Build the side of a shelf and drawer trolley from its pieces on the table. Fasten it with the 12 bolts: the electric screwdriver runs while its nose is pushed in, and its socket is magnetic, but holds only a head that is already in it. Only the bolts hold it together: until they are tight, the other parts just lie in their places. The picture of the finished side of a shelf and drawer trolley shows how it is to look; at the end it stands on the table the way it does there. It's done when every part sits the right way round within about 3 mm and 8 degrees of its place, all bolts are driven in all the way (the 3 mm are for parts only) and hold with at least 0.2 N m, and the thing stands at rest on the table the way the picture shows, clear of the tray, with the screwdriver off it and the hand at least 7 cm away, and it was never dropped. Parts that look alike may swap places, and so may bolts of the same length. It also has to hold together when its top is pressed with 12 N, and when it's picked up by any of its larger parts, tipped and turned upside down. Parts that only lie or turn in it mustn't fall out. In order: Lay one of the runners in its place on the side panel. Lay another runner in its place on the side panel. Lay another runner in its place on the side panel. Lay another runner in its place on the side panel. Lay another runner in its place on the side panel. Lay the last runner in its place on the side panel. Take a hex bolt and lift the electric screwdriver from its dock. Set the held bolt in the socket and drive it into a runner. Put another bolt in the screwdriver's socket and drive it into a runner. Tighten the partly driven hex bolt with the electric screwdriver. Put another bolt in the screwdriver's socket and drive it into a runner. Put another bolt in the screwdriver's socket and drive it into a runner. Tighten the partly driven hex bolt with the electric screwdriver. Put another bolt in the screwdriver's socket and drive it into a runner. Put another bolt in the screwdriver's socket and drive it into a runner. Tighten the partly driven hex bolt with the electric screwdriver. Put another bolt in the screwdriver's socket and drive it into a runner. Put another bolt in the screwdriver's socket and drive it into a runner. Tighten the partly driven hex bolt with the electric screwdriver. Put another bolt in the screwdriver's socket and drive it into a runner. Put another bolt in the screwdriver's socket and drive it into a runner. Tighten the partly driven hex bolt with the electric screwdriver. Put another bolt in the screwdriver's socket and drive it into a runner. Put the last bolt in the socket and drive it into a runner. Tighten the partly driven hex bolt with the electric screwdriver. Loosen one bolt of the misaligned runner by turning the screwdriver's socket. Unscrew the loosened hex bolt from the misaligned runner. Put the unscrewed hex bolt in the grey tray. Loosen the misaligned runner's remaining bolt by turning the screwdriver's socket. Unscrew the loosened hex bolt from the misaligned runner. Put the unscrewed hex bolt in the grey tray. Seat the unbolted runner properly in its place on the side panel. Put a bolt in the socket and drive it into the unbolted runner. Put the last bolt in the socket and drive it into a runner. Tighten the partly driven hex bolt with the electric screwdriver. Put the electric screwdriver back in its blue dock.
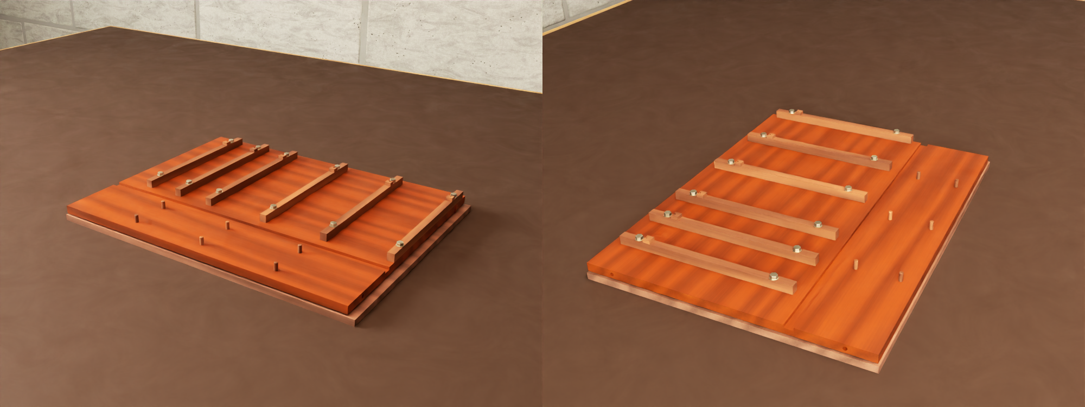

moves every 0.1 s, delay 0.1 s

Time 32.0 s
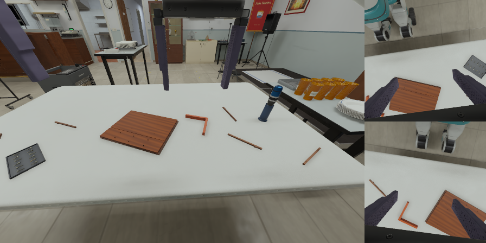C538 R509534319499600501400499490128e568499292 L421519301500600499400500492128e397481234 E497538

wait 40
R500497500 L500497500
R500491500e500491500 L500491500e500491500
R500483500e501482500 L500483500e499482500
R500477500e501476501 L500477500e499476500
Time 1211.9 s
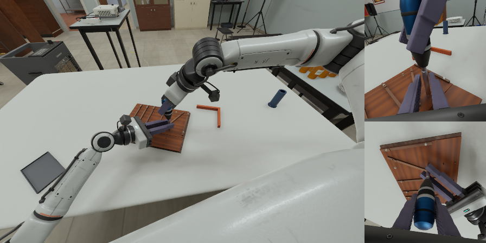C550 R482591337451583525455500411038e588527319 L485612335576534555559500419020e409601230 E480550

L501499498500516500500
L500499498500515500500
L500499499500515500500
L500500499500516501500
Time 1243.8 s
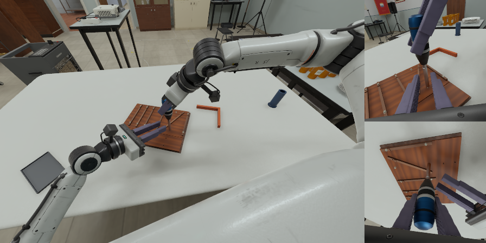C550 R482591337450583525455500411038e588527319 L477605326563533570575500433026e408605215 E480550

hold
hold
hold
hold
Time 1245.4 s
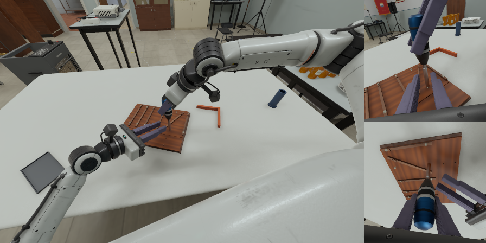C550 R482591337450583525455500411038e588527319 L477605326563533570575500433026e408605215 E480550

hold
hold
hold
hold
hold
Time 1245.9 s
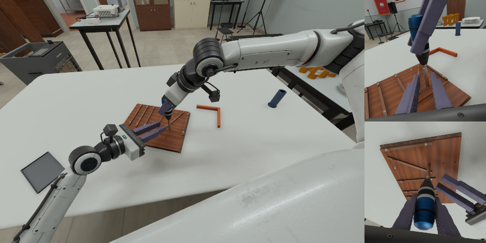C550 R482591337451583525455500411038e588527319 L477605326563533570575500433026e408605215 E480550

hold
hold
hold
hold
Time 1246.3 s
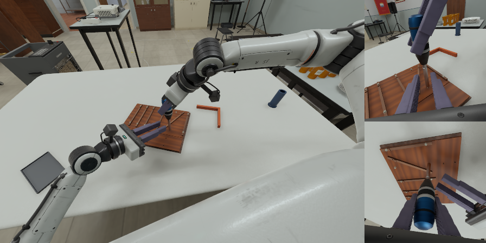C550 R482591337450583525455500411038e588527319 L477605326563533570575500433026e408605215 E480550

hold
hold
hold
hold
hold
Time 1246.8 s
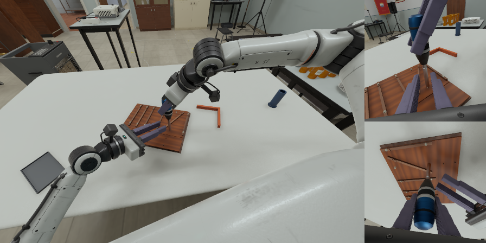C550 R482591337451583525455500411038e588527319 L477605326563533570575500433026e408605215 E480550

hold
hold
hold
hold
hold
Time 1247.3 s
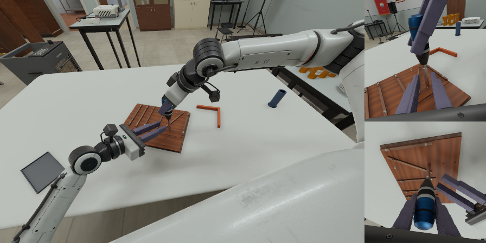C550 R482591337450583525455500411038e588527319 L477605326563533570575500433026e408605215 E480550

hold
hold
hold
hold
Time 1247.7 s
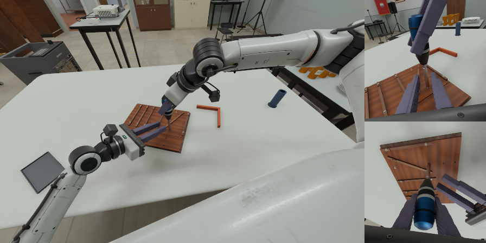C550 R482591337450583525455500411038e588527319 L477605326563533570575500433026e408605215 E480550

hold
hold
hold
hold
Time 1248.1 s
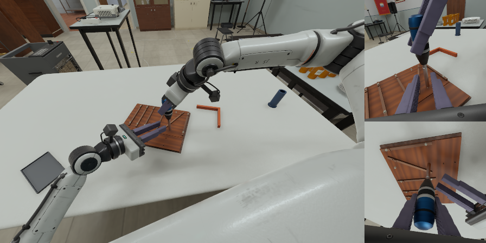C550 R482591337450583525455500411038e588527319 L477605326563533570575500433026e408605215 E480550

hold
hold
hold
hold
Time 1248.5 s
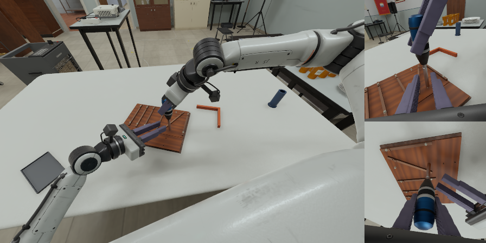C550 R482591337450583525455500411038e588527319 L477605326563533570575500433026e408605215 E480550

hold
hold
hold
hold
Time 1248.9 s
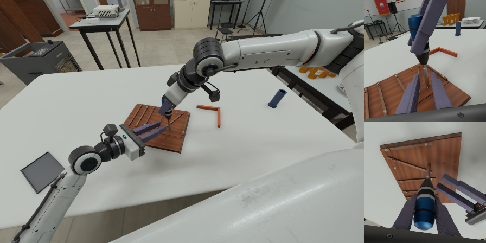C550 R482591337451583525455500411038e588527319 L477605326563533570575500433026e408605215 E480550

hold
hold
hold
hold
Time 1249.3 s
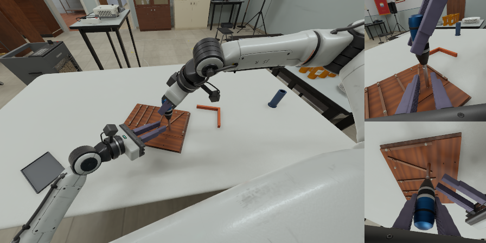C550 R482591337450583525455500411038e588527319 L477605326563533570575500433026e408605215 E480550

hold
hold
hold
hold
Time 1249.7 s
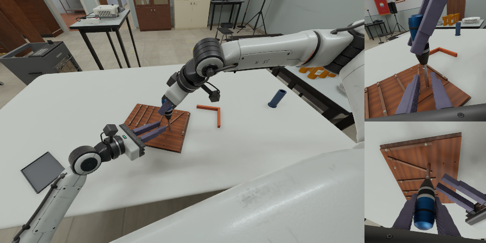C550 R482591337450583525455500411038e588527319 L477605326563533570575500433026e408605215 E480550

hold
hold
hold
hold
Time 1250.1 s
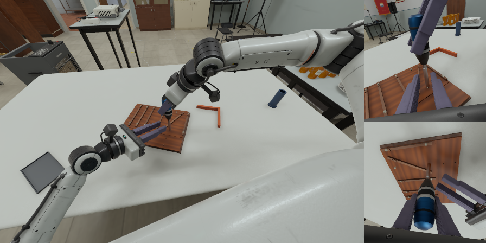C550 R482591337450583525455500411038e588527319 L477605326563533570575500433026e408605215 E480550

hold
hold
hold
hold
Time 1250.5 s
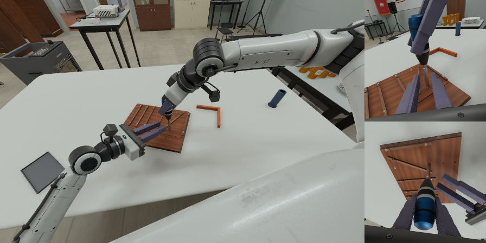C550 R482591337450583525455500411038e588527319 L477605326563533570575500433026e408605215 E480550

hold
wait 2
R502500500500500502500 L501500500500500502500
R507502501499500507500 L501500501501501504500
R511503502498500511500 L501500501501502507500
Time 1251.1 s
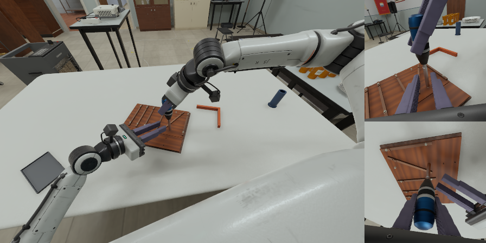C550 R482591337450583525455500411038e589527319 L477605326562534570575501433026e408605215 E480550

R513503503497500514500 L501501502502503511500
R514503504497500515500 L501502502502505514500
R514503503497500515500 L502503502502507515500
R513502503497500514500 L502503502502507516503
